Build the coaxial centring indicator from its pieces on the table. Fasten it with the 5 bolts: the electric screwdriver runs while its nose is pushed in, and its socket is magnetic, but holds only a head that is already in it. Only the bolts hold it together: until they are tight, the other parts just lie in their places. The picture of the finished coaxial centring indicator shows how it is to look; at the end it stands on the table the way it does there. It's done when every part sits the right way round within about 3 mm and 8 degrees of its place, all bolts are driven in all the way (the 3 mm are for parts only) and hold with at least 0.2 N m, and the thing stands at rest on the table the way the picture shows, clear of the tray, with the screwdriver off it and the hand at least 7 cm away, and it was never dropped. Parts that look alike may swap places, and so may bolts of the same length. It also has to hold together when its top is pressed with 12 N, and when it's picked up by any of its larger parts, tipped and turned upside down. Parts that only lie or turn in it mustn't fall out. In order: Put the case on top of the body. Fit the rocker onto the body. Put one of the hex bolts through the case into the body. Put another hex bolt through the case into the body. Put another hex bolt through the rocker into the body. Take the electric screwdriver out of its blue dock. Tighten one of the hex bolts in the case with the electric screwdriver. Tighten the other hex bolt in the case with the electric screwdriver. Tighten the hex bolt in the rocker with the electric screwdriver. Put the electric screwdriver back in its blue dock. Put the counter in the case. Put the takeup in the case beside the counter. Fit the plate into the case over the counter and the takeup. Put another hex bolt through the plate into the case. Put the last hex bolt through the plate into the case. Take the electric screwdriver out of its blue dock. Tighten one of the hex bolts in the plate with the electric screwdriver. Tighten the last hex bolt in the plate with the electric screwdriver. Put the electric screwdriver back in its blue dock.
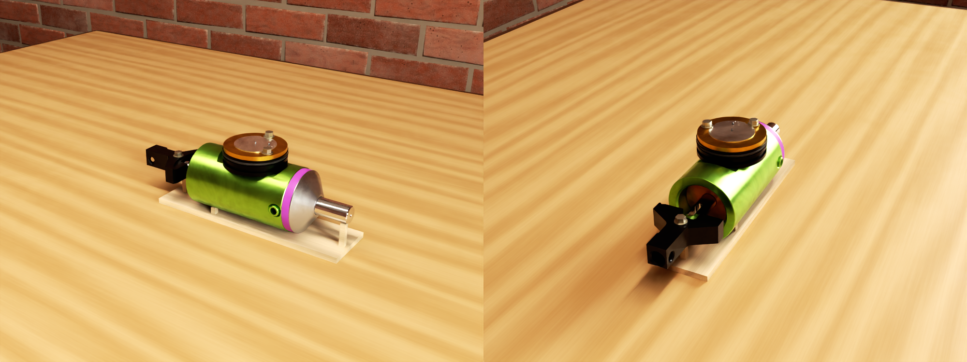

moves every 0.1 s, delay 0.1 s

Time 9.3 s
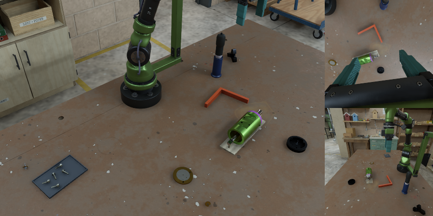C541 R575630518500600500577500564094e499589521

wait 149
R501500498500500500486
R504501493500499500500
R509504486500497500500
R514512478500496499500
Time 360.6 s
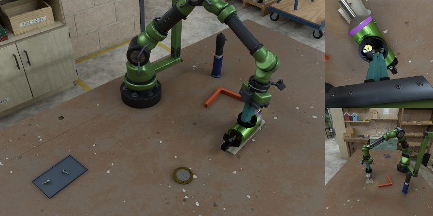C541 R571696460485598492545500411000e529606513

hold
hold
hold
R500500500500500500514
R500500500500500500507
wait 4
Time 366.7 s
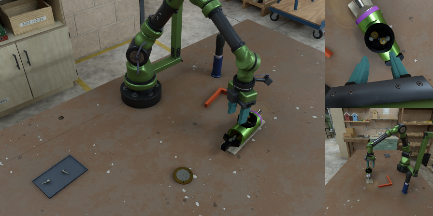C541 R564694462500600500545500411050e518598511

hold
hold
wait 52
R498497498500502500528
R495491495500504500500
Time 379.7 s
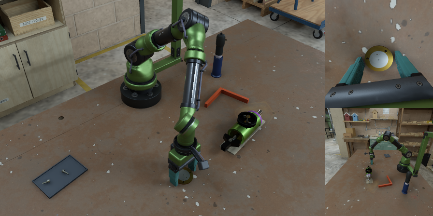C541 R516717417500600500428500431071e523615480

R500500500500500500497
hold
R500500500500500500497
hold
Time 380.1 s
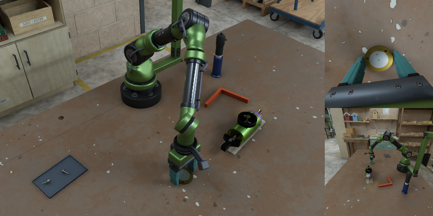C541 R516717417500600500428500431065e523615480

R500500500500500500497
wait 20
R500500500500500500495
R500494500
R500486500
R505477504500495500500
R514471510500487500500
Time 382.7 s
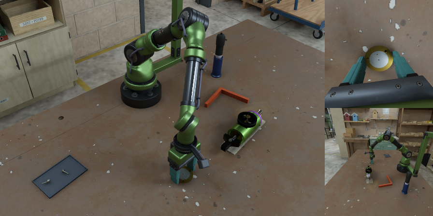C541 R516713417500600500428500431065e522612483

R523469518501478499500
R531470525501471499500
R535474530501467499500
R537478530501465499500
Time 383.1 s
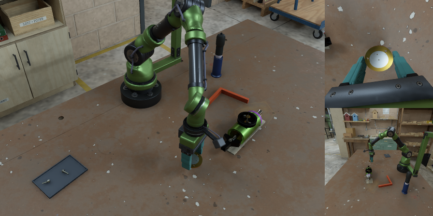C541 R527700426501600501457501410065e518603493

R537482529502465499500
R537484530502465499500
R536486531501465499500
R536488531501465498500
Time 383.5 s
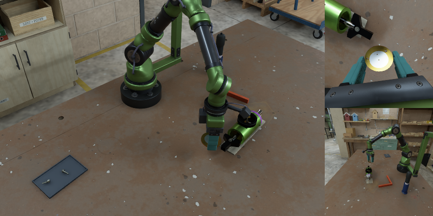C541 R543693438501600503507503400065e515599501

R536490530501466498500
R537490529501466498500
R537493529501465498500
R537497528501465497500
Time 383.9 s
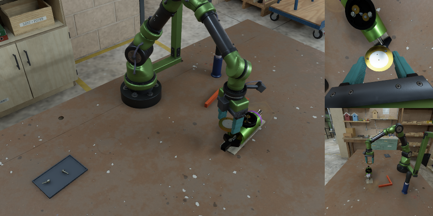C541 R558689451502600505556503417065e515598505

R533503527501468497500
R529507525501471498500
R522509519501478498500
R513510511501488499500
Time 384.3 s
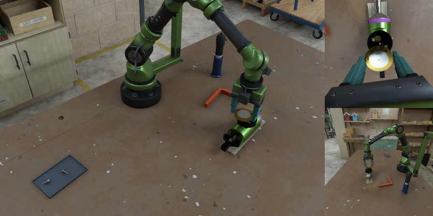C541 R572690462502600507587502451065e519599505

R506509505500495499500
R502506502
R501503501
R500502500
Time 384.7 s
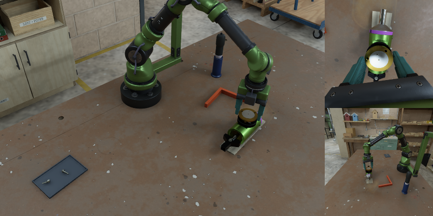C541 R574694464503600507590500457065e520600505

hold
hold
hold
hold
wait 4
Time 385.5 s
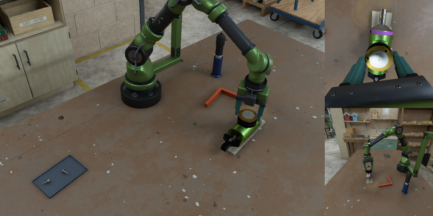C541 R574694464503600507590501457065e520600505

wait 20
R500500500
R500502500499500499500
R500504500
R500505500
R500505500499500500500
R500507500
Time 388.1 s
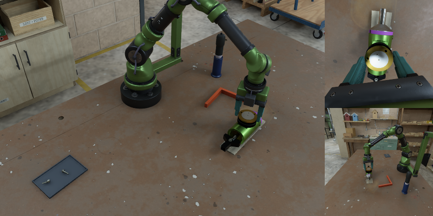C541 R574695464504600506590499457065e520600505

R500508500
hold
R500506501
R500506501
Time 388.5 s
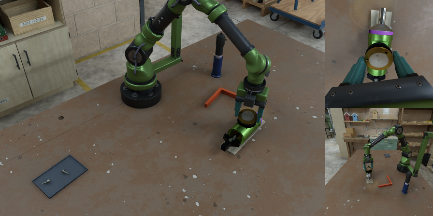C541 R574696464504600505590499457065e520600505

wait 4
R500505501
R499502501501500501500
R499499501
R500496501501500501500
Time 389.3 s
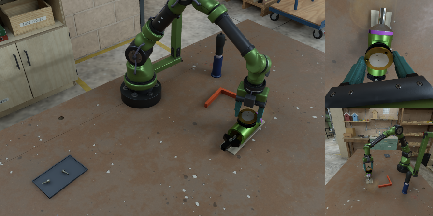C541 R574696464503600506590500457065e520601505

R501495500
R501496500
R500498500
hold
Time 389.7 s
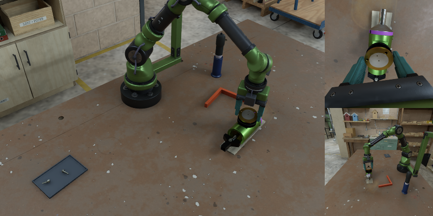C541 R574694464503600506590500457065e520600505

R500499500
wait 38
R500494500
R500486500
R492482495500503501500
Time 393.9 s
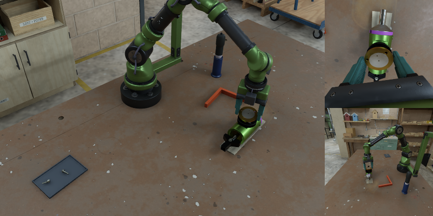C541 R574692464503600506590500457065e519600506

R478483489499506503500
R465491483497510505500
R456502478496513507500
R453512475495515507500
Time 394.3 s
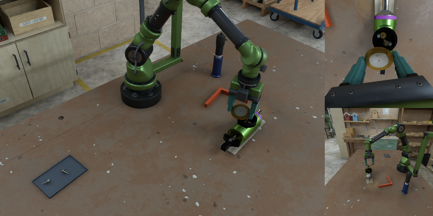C541 R561688458497600503583504445065e514596506

R453518473494515507500
R454521474494514506500
R454523475494513506500
R455526478494513505500
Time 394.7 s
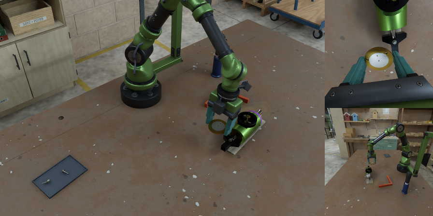C541 R541697447488599496570506428065e513597504

R457528483494513505500
R461528488495511504500
R467526491496508503500
R477521494497506502500
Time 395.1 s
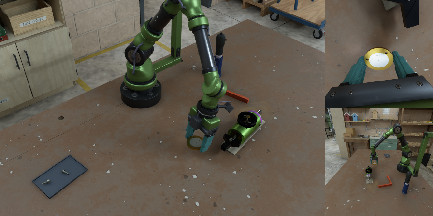C541 R524709441481598491557504418065e516600500

R488516497498503502500
R496512499499501501500
R499508500
R499506500
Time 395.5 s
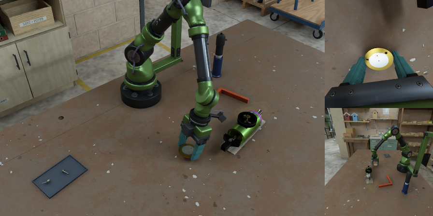C541 R521715440479597490554503416065e519602497

R500505500
R500503500
R500502500
hold
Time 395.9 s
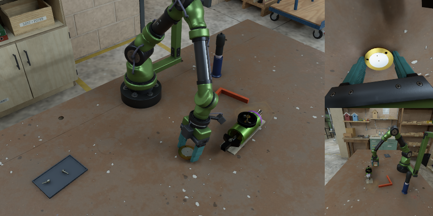C541 R521716440479597490554503416065e520603497

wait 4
R500500499500500500514
hold
hold
hold
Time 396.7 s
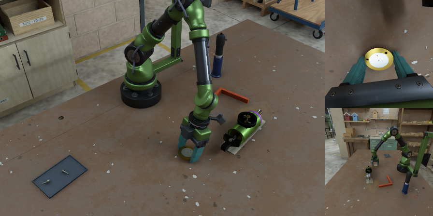C541 R521716440479597490554503416074e520603496

hold
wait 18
R500499500
R500492501500500499500
R500484501501500498500
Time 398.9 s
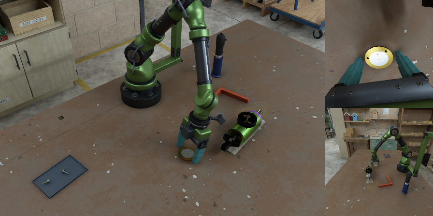C541 R521715440480597490554503416079e519602497

R500480501504501492500
R500480500508502484500
R500490500508501485500
R500503500504500491500
